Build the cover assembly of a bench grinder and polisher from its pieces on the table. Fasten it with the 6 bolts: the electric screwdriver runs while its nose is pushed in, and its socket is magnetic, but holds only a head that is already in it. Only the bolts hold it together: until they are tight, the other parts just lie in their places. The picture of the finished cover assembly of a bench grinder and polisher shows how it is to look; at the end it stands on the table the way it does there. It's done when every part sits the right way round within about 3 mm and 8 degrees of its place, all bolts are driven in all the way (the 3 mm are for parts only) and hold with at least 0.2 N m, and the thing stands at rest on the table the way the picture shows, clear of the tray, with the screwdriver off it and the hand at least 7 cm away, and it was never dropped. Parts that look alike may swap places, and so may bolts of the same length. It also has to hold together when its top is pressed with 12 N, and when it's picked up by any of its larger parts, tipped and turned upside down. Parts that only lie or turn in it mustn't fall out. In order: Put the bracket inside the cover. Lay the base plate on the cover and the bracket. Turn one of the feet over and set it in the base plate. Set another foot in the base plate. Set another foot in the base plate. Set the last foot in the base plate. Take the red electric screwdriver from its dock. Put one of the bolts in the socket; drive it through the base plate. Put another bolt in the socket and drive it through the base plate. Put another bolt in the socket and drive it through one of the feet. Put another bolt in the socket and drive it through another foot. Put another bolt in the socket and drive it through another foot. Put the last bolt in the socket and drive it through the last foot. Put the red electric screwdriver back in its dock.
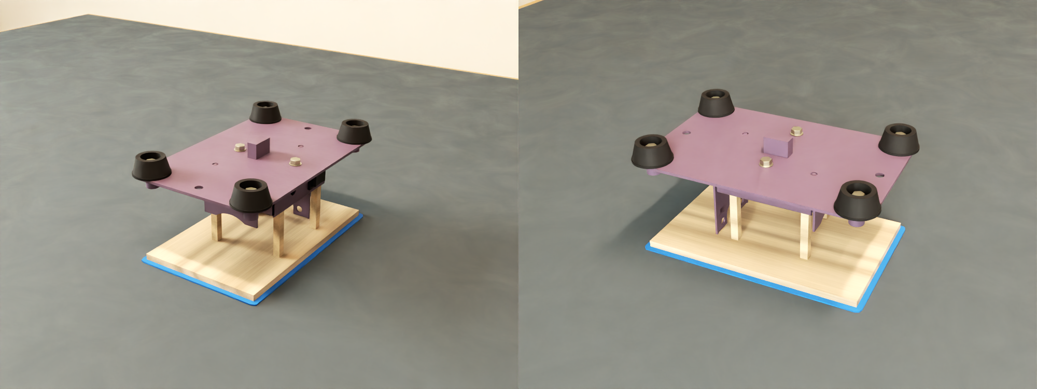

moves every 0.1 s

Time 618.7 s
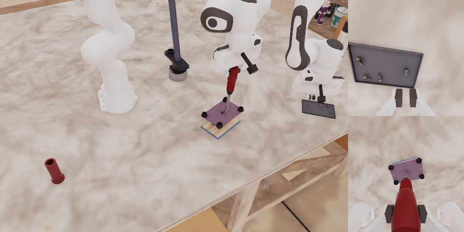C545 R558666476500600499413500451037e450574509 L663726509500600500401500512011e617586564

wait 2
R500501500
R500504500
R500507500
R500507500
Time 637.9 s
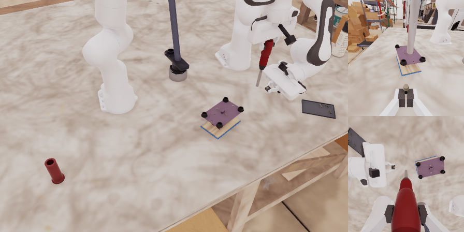C545 R593648496500600499413499451037e472582502 L603705500413525458456496590003e635588581

R530487516 L488495498492502506500
R519495509 L492497499495502504500
R509502503 L497499500497501502500
R503505501
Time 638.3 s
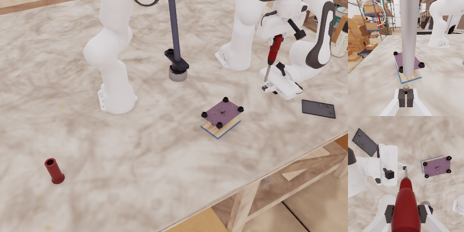C545 R600646500501600500413500451037e480587500 L600704499411517458458501591003e639591580

hold
R500501499
hold
hold
hold
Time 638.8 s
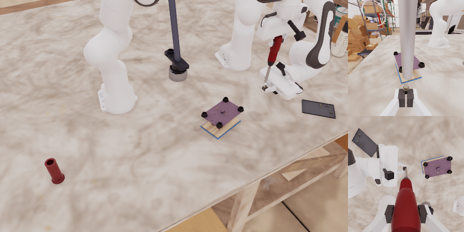C545 R600647500501600500413501451037e480587500 L600704499411517458458501591003e639591580

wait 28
R500500500
R500501500
R500504500
R500507499
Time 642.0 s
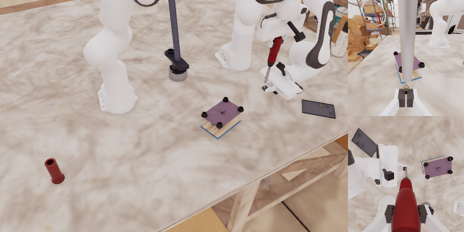C545 R600649500501600500413501451037e480587500 L600704499411517458458501591003e639591580

R500509499
R500509499
R500508500 L500499500
R500506500
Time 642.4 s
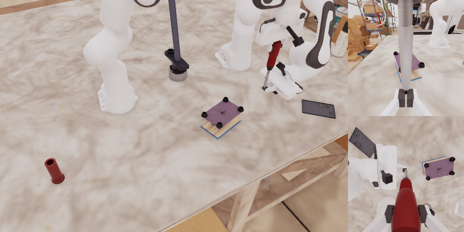C545 R601653499501600500413501451037e481588500 L600704499411518458458501591003e639591580

R500504500
R500504500
R500504500
R500504500
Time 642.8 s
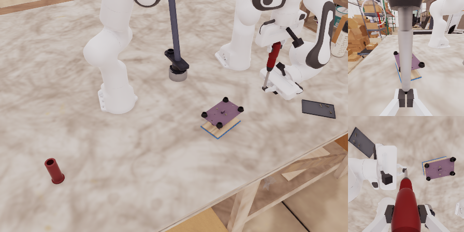C545 R601654499501600500413501451037e481588500 L600704499411518458458500591003e639591580

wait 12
R500502500
R500500500
R499499500
R499498500
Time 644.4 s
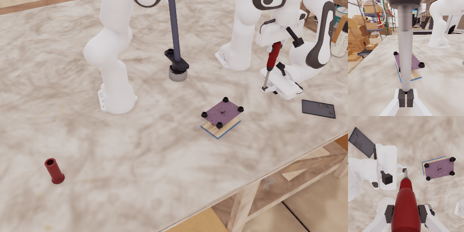C545 R601653499501600500413500451037e481588500 L600704499411517458458501591003e639591580

R500498500
R500498500 L500500500500500500514
R500498501 L500501500500500500506
hold
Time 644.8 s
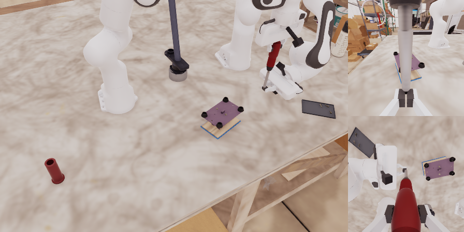C545 R600653499501600500413500451037e481588500 L600704499411517458458501591005e639591580

hold
R500498500
R500496500
R500493500
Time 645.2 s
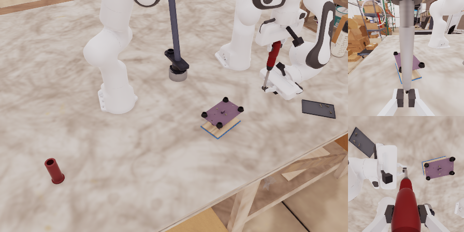C545 R600653500501600500413500451037e481588500 L600704499411517458458501591007e639591580

R500490500
R500488500
R501487500
R500488500
